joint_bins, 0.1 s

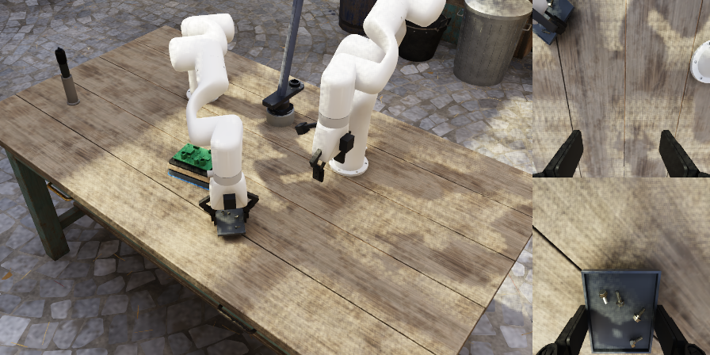R joints 50 66 1 47 -1 68 4, 510 220 797, 0 0 -100, -73 68 0, 78. L joints 5 -39 -21 152 -14 66 -95, 330 419 969, 0 0 -100, -100 0 0, 89. Camera 1283 988 1878, -59 -48 -65, -63 77 0

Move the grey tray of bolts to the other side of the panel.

128 129 128 127 128 127 128 195 128 128 128 128 128 128 128 255
